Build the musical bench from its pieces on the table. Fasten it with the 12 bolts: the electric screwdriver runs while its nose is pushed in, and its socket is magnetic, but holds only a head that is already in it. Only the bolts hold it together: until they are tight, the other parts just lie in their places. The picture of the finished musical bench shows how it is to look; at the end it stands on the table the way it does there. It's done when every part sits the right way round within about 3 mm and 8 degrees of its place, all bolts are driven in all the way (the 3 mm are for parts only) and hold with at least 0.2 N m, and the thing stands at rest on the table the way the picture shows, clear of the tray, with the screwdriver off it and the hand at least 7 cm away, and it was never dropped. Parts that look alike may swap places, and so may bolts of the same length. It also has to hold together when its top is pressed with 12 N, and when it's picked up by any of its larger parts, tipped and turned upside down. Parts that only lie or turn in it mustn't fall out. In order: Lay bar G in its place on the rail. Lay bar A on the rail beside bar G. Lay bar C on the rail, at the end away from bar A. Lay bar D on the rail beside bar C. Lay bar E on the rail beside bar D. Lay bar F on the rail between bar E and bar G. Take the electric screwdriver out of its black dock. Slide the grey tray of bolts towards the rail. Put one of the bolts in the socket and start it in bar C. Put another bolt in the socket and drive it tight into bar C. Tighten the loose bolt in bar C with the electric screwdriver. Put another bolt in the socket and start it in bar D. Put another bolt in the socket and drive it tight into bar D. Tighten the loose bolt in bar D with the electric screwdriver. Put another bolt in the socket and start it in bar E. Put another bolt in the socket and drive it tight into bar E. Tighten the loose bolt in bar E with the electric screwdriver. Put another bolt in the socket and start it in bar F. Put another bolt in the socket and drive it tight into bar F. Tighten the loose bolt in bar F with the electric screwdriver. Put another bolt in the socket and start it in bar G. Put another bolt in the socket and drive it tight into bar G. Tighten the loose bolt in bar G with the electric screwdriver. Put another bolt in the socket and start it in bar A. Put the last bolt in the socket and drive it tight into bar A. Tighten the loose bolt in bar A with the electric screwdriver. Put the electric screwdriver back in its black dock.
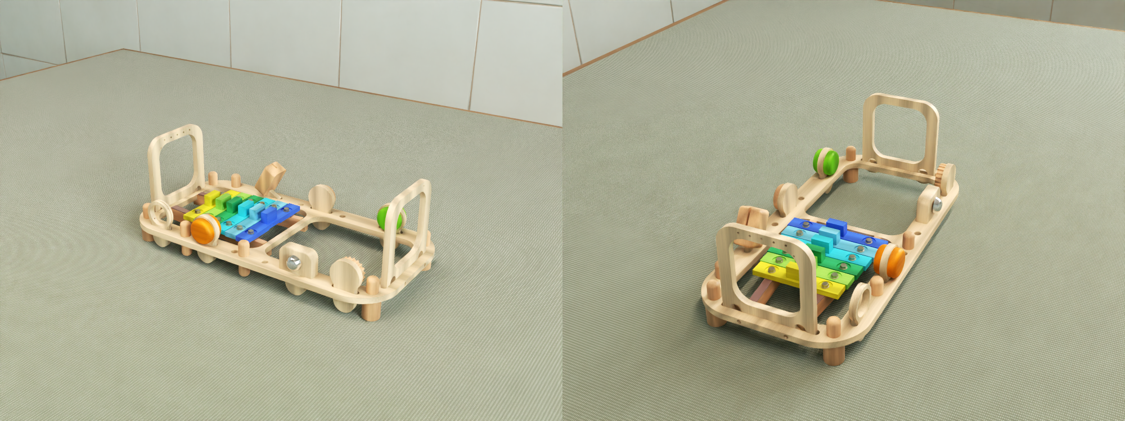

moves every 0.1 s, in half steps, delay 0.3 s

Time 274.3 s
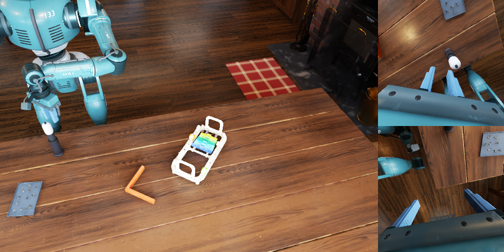C546 R299716465503600501525500403109e226669485 L368718454499600499412499547030e429676497

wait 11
R498504498 L494500501500500500540
R495512497 L482500503
R489522498 L471498506
R483534497 L461498508e477482486
R477548496 L458498506
R472560493 L462500505e475484486
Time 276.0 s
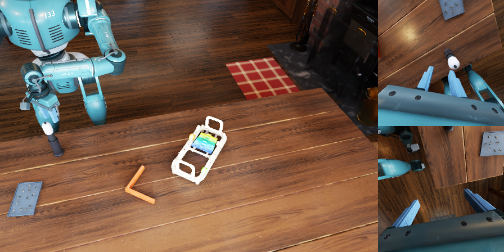C546 R298717465503600501525500403109e226669485 L366718455499600499412499547042e428676497

R472564491 L472500503
R474558491
R478546492
R485532495
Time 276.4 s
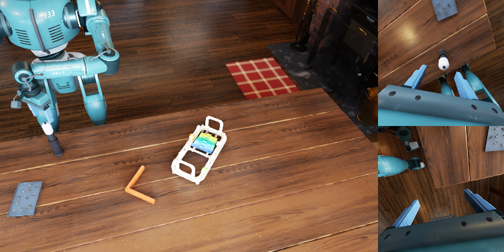C546 R294727464503600501525500403109e223671489 L358718456499600499412500547070e422673494

R491518498
R496508501
hold
hold
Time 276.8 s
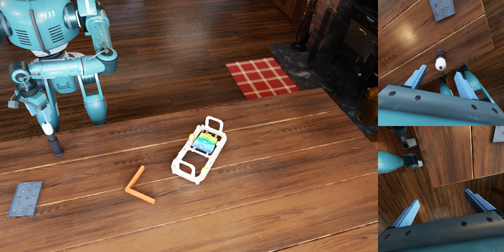C546 R289737462503600501525500403109e221672492 L356718456499600499412500547070e421672494

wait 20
L500502502
L500508502
L500518502
L502530502
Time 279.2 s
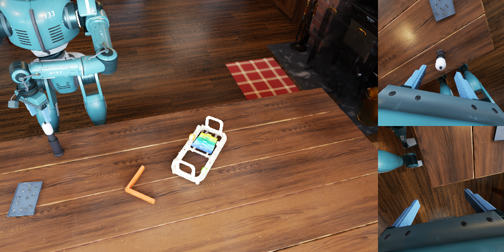C546 R289738463503600501525500403109e221672493 L356718456499600499412499547070e421672494

L503540504
L503552504
L500560502
L500564502
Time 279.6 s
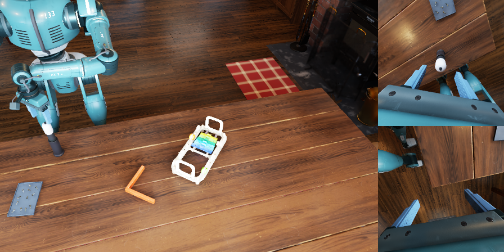C546 R289738463503600501525500403109e221672493 L357721456499600499412499547070e422674494

L500560502
L502552500
L500542498
L500528498
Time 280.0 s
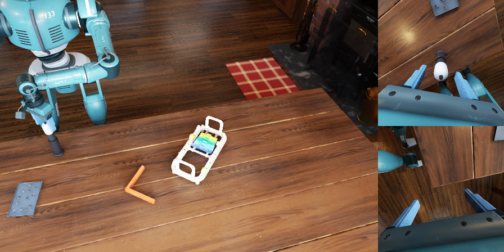C546 R289738463503600501525500403109e221672493 L357733457499600500412499547070e422681496

L500516500500500498460
L500506502500500498460
L500502502500500500460
L500500500498500500460
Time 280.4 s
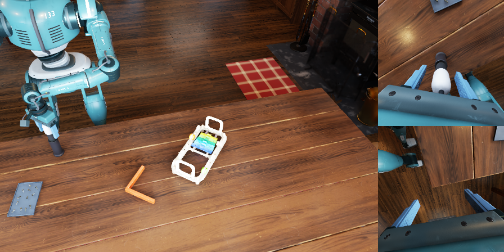C546 R289738462503600501525500403109e221672493 L357742457499600500412499547070e421685497

L500500500500500500460
L500500500500500500461
hold
hold
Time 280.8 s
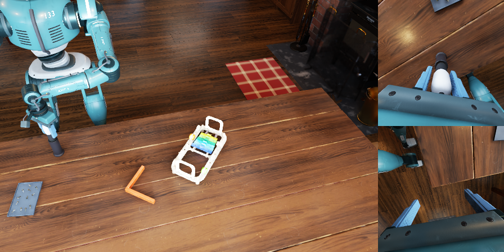C546 R289738463503600501525500403109e221672493 L357743457500600499412500547039e421685497

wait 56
L500498500
L500494502
L500484502
L502474500
L500460500e503476493
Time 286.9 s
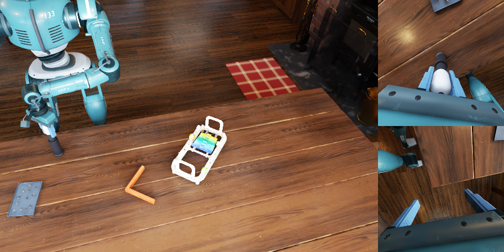C546 R289738463503600501525500403109e221672493 L357743457499600499412500547034e421685497

L500450500
L498438500
L496432501
L496428501
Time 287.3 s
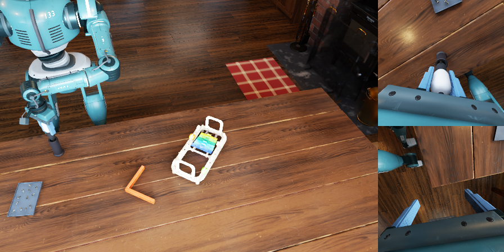C546 R289738462503600501525500403109e221672493 L357738457500600499412500547034e422683497

L498426500
L500432500
L500442500
L502456500e501468496
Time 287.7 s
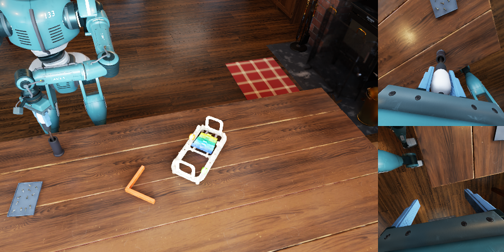C546 R289738462503600501525500403109e221672493 L357725457500600499412500547034e422677495

L502470500
L502484500e504478499
hold
hold
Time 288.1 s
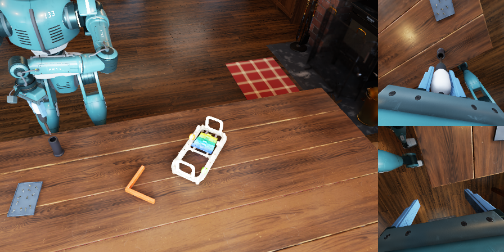C546 R289738462503600501525500403109e221672493 L357713457500600499412500547034e422670494

hold
hold
hold
hold
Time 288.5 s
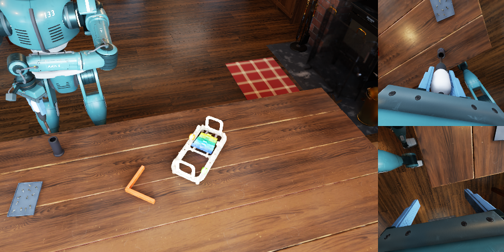C546 R289738462503600501525500403109e221672493 L357711457500600499412500547034e422667493

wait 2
B500502500
B501505500
B503509500
B504513500
B505517500
B505521500
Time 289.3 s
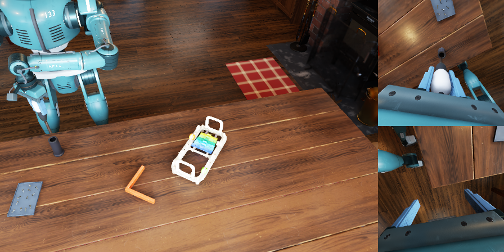C546 R290738463504600501525500403109e222672493 L358711457500600499412500547034e423667494

L500498502 B506525500
B507528499
B508531499
B509533500
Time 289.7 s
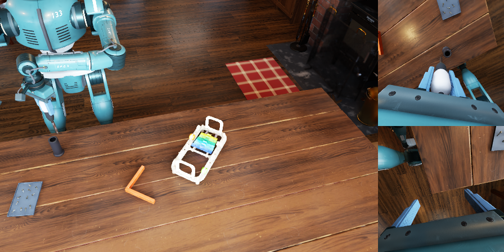C546 R298738463504600501525500403109e229672493 L366711457500600499412500547034e430667493

B510535500
B510537500
B510538499
B510539499
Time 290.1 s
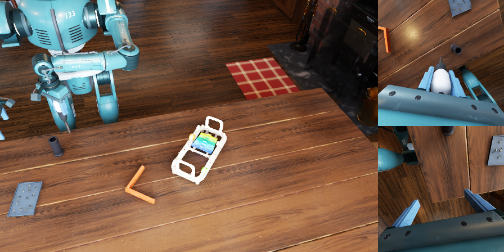C546 R311738463503600501525500403109e242672493 L380711458500600499412500547034e443667494

B511540499
B511540500
B510539500
B510538500
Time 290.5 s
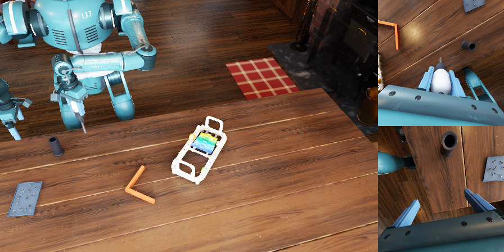C546 R328738463503600501525500403109e258672494 L396711458500600499412500547034e459667494

B510537500
B509535499
B508532499
B508530500
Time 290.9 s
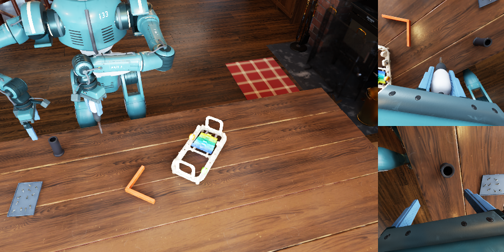C546 R345738463503600501525500403109e275672494 L413711458500600499412500547034e477667494

B508527500
B507524500
B505520500
B504517500
